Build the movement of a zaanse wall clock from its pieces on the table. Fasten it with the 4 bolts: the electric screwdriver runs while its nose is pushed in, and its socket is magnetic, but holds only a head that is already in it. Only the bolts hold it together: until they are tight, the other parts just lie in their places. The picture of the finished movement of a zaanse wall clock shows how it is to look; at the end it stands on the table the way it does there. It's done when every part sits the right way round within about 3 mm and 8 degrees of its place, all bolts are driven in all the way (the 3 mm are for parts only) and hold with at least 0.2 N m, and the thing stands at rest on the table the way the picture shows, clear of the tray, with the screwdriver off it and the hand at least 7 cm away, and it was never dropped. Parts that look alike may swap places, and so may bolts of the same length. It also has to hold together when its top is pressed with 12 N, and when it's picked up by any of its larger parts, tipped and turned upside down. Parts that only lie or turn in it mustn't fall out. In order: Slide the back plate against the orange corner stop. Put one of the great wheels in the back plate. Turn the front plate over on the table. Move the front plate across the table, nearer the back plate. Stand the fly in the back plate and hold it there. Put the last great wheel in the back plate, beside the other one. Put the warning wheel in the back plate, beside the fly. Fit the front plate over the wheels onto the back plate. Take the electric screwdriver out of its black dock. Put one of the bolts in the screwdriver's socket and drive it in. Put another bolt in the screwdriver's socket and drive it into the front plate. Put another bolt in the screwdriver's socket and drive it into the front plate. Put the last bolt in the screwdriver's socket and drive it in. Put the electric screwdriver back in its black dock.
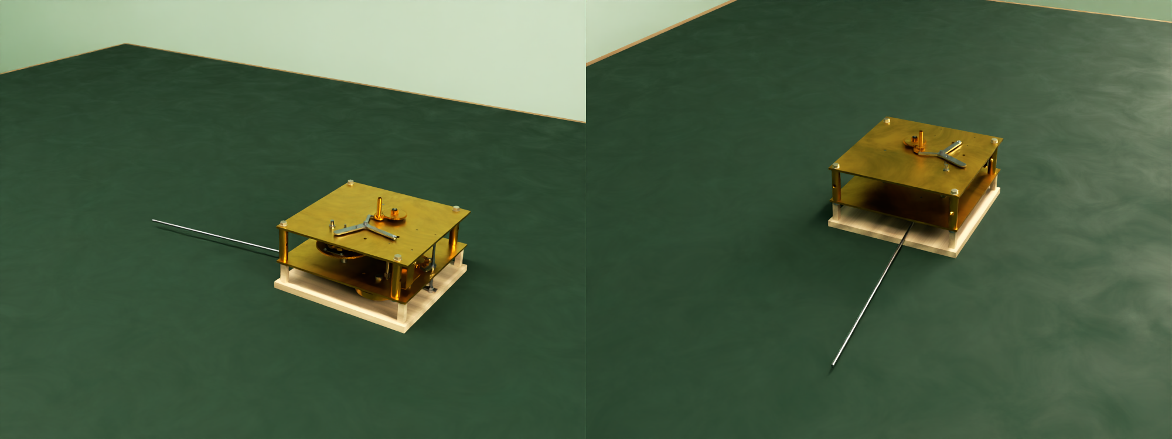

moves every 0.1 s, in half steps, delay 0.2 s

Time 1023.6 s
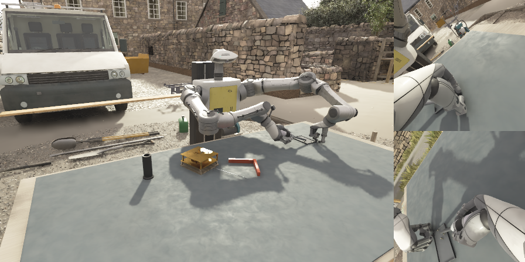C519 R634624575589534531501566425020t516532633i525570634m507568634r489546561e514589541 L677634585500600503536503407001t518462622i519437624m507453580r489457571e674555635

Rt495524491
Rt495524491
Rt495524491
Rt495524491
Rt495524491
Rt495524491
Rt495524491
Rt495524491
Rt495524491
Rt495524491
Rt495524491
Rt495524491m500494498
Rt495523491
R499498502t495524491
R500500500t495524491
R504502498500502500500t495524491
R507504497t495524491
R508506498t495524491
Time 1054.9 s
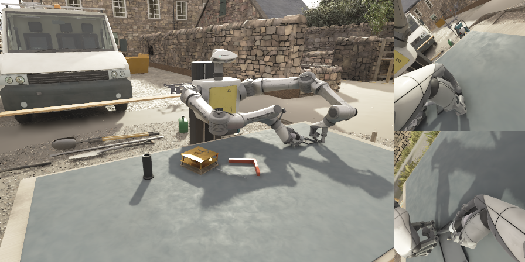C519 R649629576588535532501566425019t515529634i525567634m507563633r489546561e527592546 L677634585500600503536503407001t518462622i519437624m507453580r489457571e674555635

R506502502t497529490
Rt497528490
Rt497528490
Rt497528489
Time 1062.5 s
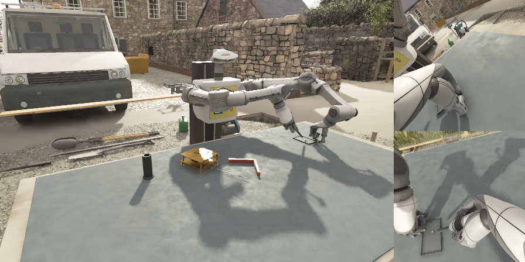C519 R636609572547575546504550414019t516532633i526570634m507565633r489546561e527563544 L677634585500600503536503407001t518462622i519437624m507453580r489457571e674555635

R509474494472466532500t493525490
R508474496469466528500t493526490
R507476497466466525500t493526490m500499500
R505476496464468524500t493525490
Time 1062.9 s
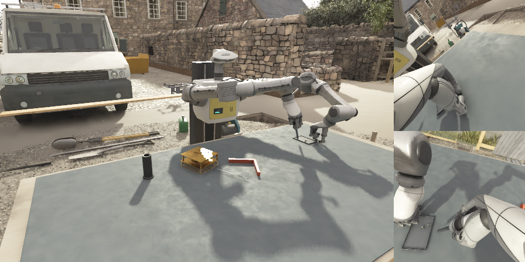C519 R638605570515591538517535408019t516532633i526570634m507565633r489546561e538552552 L677634585500600503536503407001t518462622i519437624m507453580r489457571e674555636

R507478497466468523500t493525490
R506482499467468521500t493525490 Li499499500
R503490499472474517500t493525490
R500502500479482510500t493525490
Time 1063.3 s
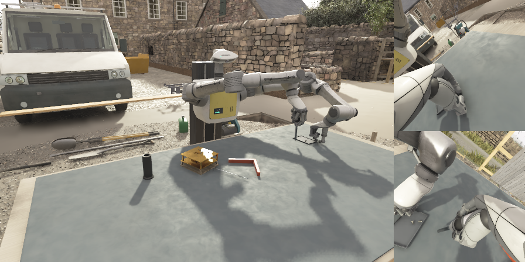C519 R639601568491598515535517408019t516532633i526570634m507565634r489546561e546543560 L677634585500600503536503407001t518462622i519437624m507453580r489457571e674555635

R498512499488490504500t493525490
R497516501t493525490
R497512501t493525490
R497506501t493525490
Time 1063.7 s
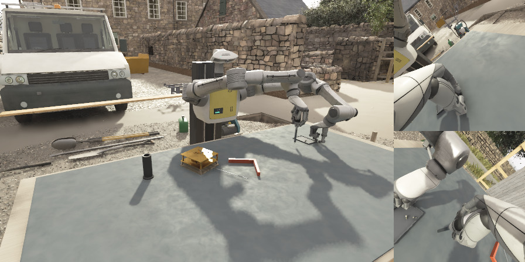C519 R639602567483599500545508411019t516532633i526570634m507565634r489546561e550540564 L677634585500600503536503407001t518462622i519437624m507453580r489457571e674555635

Rt492525490
Rt492525490
Rt492525490
Rt492525490
Rt492525490
Rt492525490
R496498502t492525490
R496500502t492525490
R497502501t492525490
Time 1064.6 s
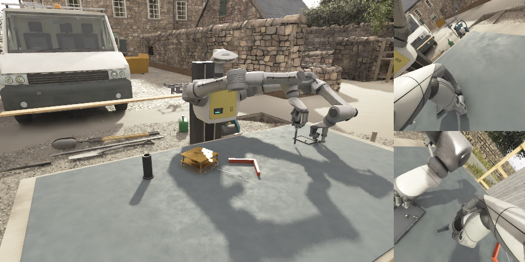C519 R639604567483599500545508411019t516532633i526570634m507565634r489546561e550541564 L677634585500600503536503407001t518462622i519437624m507453580r489457571e674555635

R497502501t492525490
R497502501t492525490
R497502501t492525490
R497504501t492525490
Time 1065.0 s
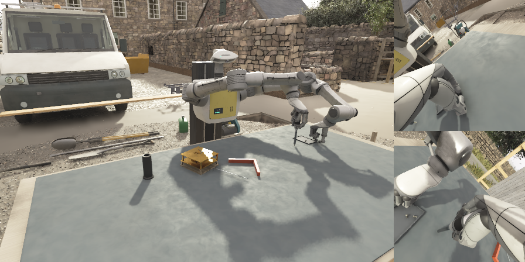C519 R639605567483599500545508411019t516532633i526570634m507565634r489546561e550541564 L677634585500600503536503407001t518462622i519437624m507453580r489457571e674555635

R497506501t492525490
Rt492525490
Rt492525490
Rt492525490
